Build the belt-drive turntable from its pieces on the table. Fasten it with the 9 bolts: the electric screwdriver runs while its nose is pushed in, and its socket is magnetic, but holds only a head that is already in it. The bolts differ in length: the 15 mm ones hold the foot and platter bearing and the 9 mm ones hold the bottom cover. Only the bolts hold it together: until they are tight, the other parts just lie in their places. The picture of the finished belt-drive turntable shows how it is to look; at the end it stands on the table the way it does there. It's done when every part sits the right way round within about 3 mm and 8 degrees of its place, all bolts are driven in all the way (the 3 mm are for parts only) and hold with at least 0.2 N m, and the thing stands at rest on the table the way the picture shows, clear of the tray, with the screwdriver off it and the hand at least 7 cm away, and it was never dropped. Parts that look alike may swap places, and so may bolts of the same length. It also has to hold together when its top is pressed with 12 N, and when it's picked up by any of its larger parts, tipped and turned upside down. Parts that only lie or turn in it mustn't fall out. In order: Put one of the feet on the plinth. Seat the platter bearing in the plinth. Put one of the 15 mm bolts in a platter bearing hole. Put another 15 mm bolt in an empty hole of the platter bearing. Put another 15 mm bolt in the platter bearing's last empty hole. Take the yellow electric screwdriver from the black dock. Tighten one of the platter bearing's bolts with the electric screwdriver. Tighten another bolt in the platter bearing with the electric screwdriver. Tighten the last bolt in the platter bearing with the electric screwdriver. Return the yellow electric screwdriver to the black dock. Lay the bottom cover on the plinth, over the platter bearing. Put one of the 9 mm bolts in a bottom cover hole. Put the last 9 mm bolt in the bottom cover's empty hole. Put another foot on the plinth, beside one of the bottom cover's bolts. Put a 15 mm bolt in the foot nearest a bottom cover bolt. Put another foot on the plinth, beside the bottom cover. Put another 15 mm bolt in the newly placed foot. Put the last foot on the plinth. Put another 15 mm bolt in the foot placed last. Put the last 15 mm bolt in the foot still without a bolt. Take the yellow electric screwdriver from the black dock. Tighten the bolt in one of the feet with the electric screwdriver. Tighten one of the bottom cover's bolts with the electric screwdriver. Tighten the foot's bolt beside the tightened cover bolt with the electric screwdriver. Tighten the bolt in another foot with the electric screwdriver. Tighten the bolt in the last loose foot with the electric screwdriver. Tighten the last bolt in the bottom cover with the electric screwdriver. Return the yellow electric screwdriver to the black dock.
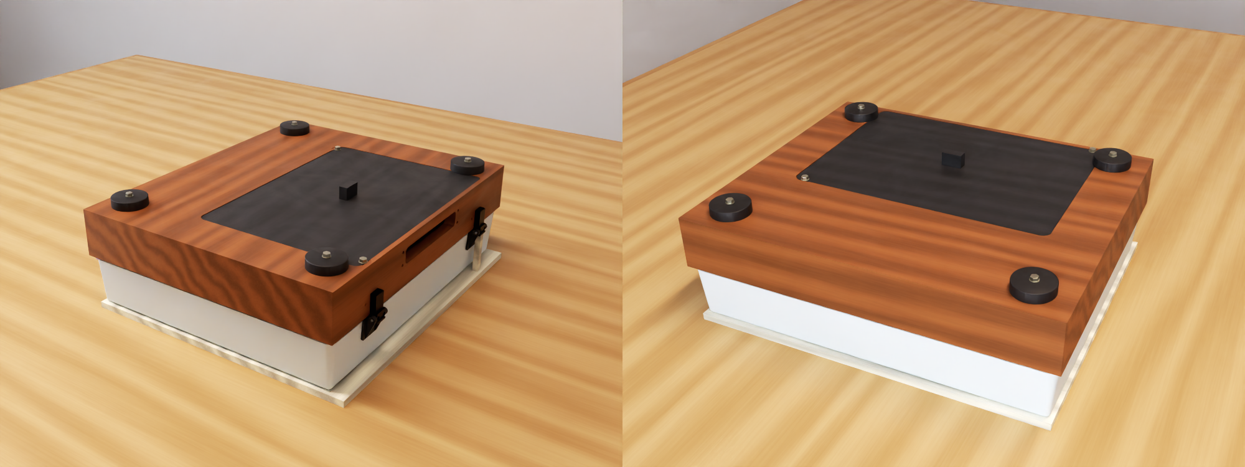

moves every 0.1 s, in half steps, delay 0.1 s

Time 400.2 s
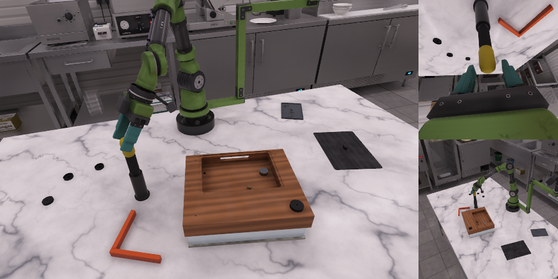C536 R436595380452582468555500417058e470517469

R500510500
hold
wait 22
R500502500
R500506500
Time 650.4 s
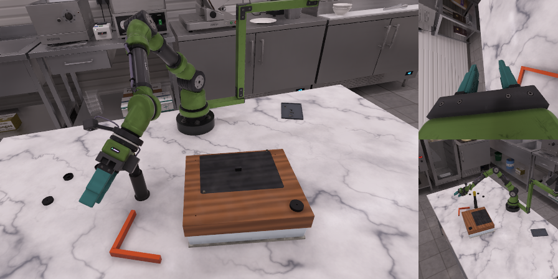C536 R430596332452556432474564572046e448534441

R413502558513474529500e521464545
R419512570518474526500e522470541
R429522577522476521500e521474535
R440530582525478516500e515480531
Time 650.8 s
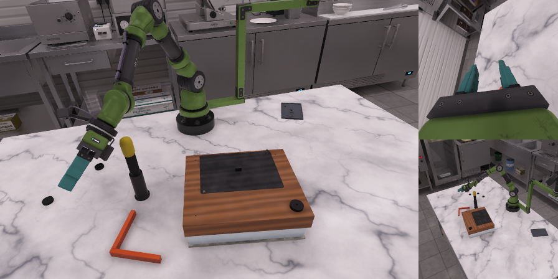C536 R414596343454553429450551570046e453527450

R450536585526478512500
R458540588529476508500
R465544589530476507500
R473546584532476504500
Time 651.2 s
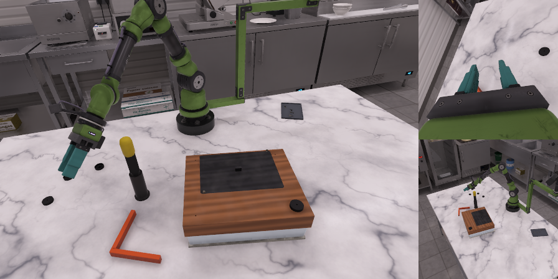C536 R402604364461563433432529567046e454523458

R476552587534474500500
R484552583534472498500
R488552581534472498500
R493550574534472495500
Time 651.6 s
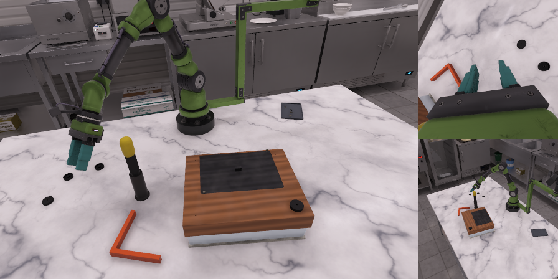C536 R398615381473578444420514558046e457522458

R493548567535472493500
R491544563535470493500
R492540559534470495500
R490538557534472495500
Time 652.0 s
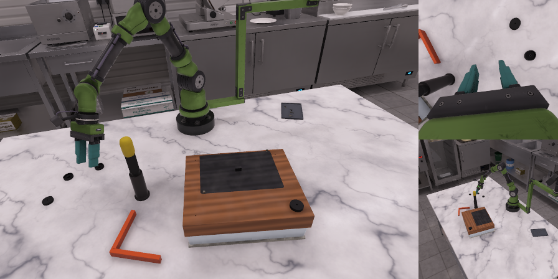C536 R396624396487591461409505541046e454524455

R491534553535472493500
R489530549536472494500
R489528546535474496500
R487528545534474498500
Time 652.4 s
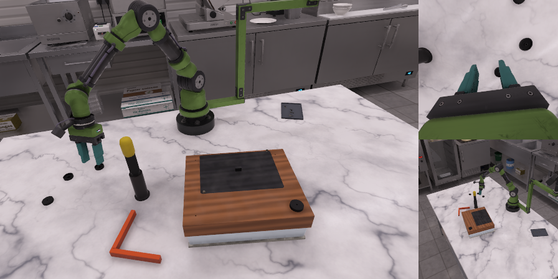C536 R394631407497599484402501522046e450528450

R486526539534476498500
R485528531530480497500
R489534522521484498500
R492534514514490501500
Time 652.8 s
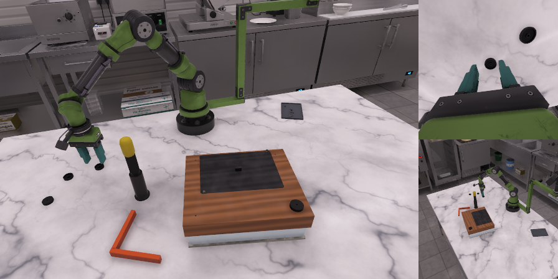C536 R391638415500600506400500506046e446533443

R496528505507494500500
R498518499
hold
hold
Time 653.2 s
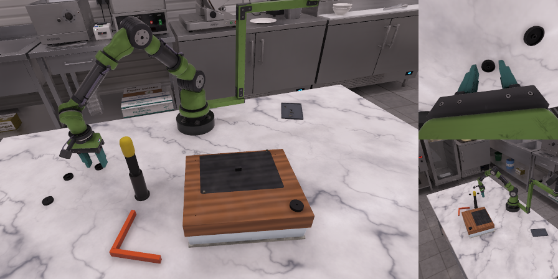C536 R390643416500599511400500502046e444537440

hold
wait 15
R500506500
R500512500
R501512498
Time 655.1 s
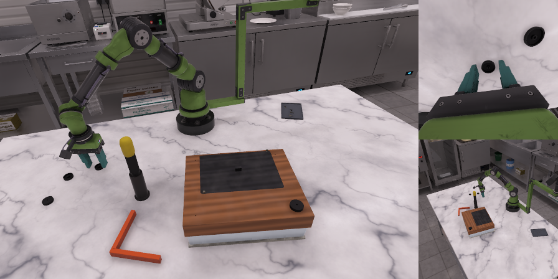C536 R390643416500599511400500502046e444538439

R501508498
R501508498
R500508500
R499508502
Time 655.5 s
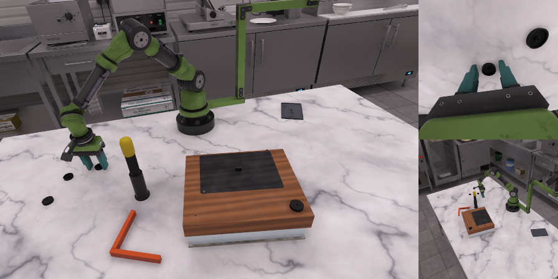C536 R391645415500599511400500502046e443539439

R499508502
Re494500505
hold
R500502500500500500495
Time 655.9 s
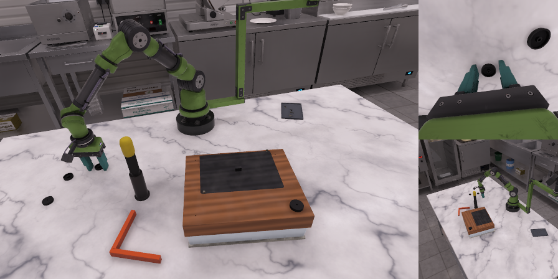C536 R390646415500599510400500502046e443539439

hold
hold
R500502500500502500495
hold
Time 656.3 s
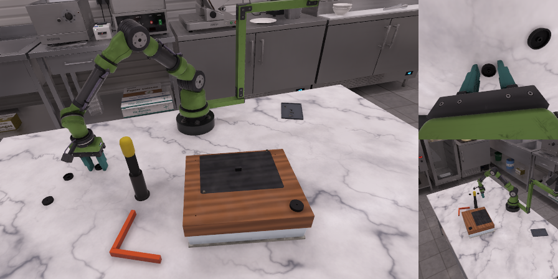C536 R391646415500599510400500502037e442539439

R500502500500500500495
hold
R500502500500500500495
hold
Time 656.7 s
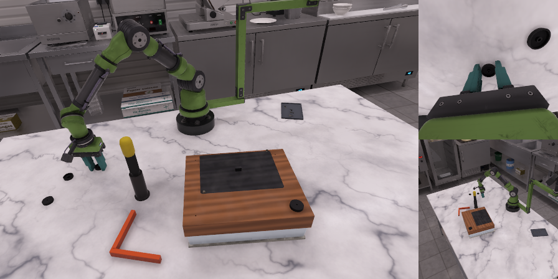C536 R390646415500599510400500502032e442539439

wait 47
R502490501
R502474501497498500500
R507454498489492502500
R519440494478486499500
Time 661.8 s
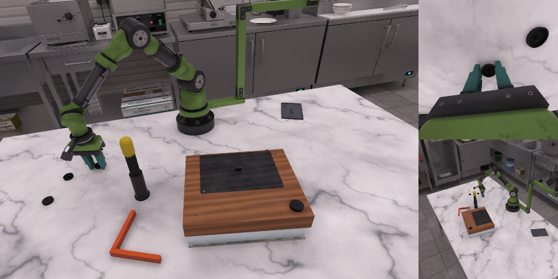C536 R391645416500599510400500502032e443537440

R537438487470482498500
R557446480465480497500
R569454476464478496500e542456558
R576460476465478494500
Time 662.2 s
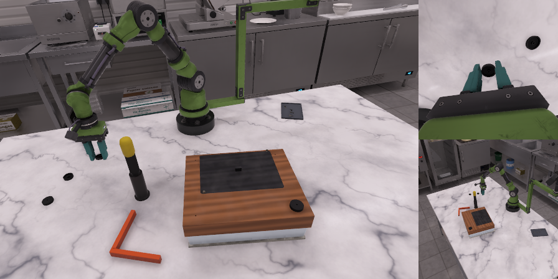C536 R398632413500599489401499490032e449527453

R582466478464478491500e540472547
R587472479465478490500
R587472479465478490500
R587470482467478488500e534484532
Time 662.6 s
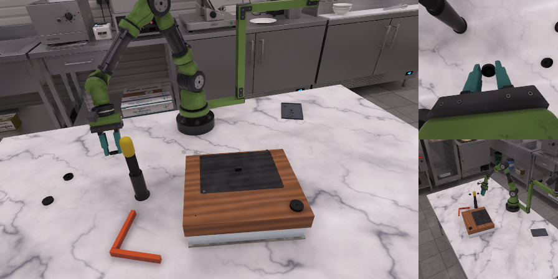C536 R415624408509593464403499474032e458520463

R588466485466478485500
R588466485466478485500
R584466487467478484500
R582470486470478483500
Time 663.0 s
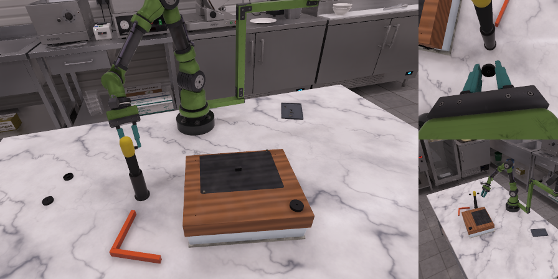C536 R432618405522582447408499461032e464517471

R581472484470478483500
R580478479470478480500
R578482470471480479500
R577488465473480480500
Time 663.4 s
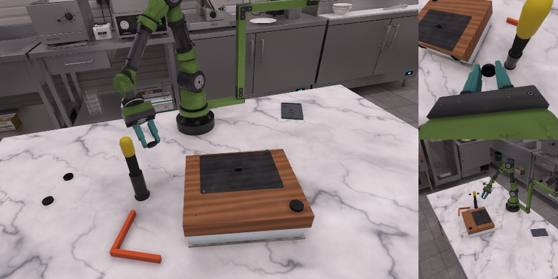C536 R451612401542563435416500445032e466517472

R574496460473480480500
R573502454474480478500
R568506451475480477500
R562510449476480475500
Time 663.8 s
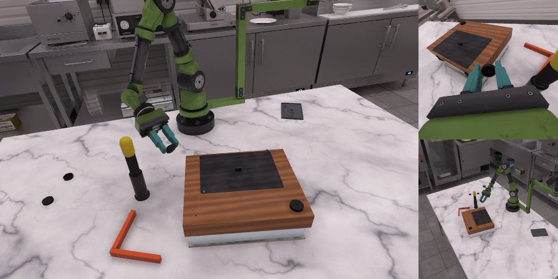C536 R467610393560541432425500434032e460520462

R555512451478482476500
R546514454478488476500
R532516466481494481500
R516518482489498487500
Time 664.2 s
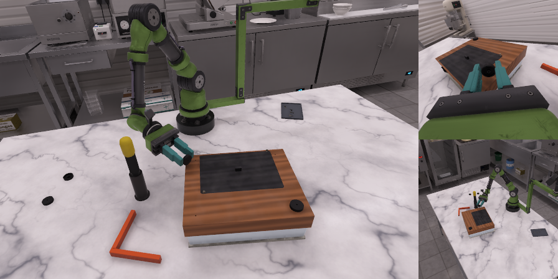C536 R479613382574518435434500425032e450530446

R506516492
R504514498498500499500
R502510501
hold
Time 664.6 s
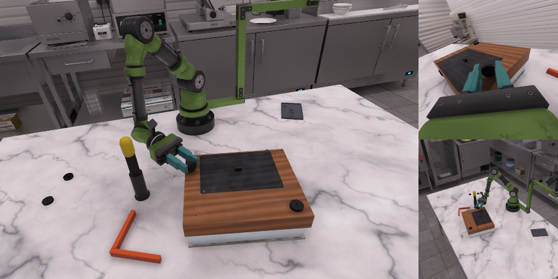C536 R482616379575510435435500424032e445536440

R500502500
hold
hold
hold
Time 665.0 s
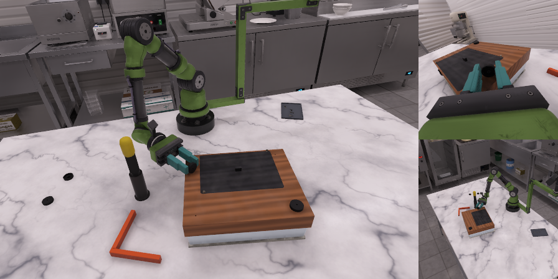C536 R482617379575510435435500424032e445537440

hold
hold
hold
hold
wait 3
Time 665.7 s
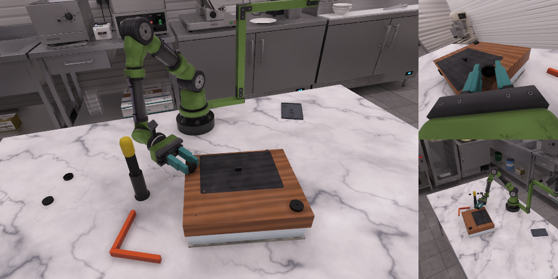C536 R482617379575510435435500424032e445537440

hold
hold
hold
hold
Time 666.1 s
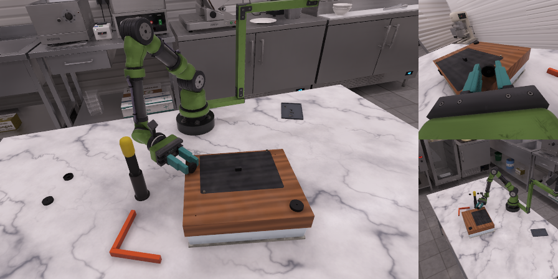C536 R482617379575510435435500424032e445537440

hold
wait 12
R500502500500500500514
R500502500500500500507
hold
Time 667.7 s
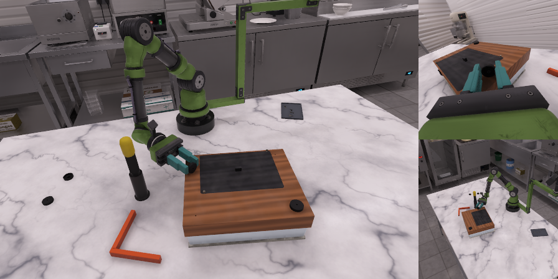C536 R482617379575510435435500424032e445537440

hold
R500500500502500501500
R500500500505500506500
R501500498509498511500
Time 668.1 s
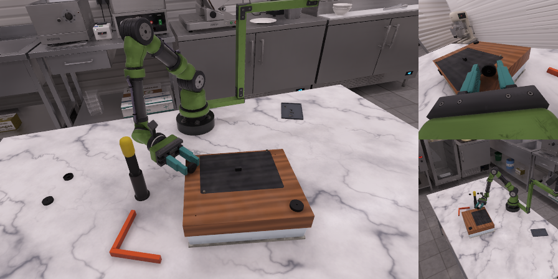C536 R482617379575510435435500424039e445537440

R501500498514500518500
R501500498521500523500
R501500498523500526500
R500500497524500528500
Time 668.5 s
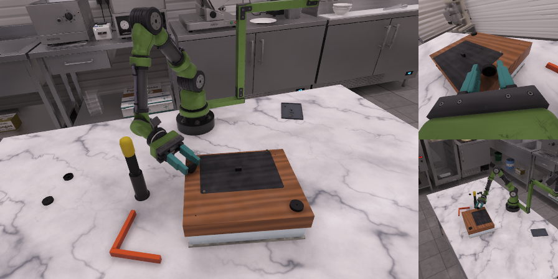C536 R482617379573529438435500424039e452531444

R500500500525500530500
R503500500525500530500
R503500500526502529500
R501502498526502529500
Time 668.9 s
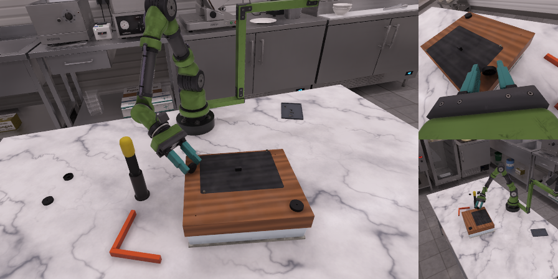C536 R482617379564555446435500424039e463523451

R501502498525500530500
R500502497525500530500
R501502498526500529500
R501502498524502528500
